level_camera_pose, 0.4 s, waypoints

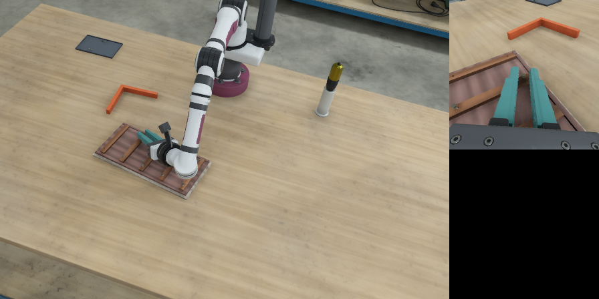R -158 984 910, -56 35 75, 83 15 54, 16. Camera 1781, 7 75 66, 100 -9 0
R460746477444535575583515554016

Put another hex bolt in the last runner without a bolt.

R460744477448536578585515550021
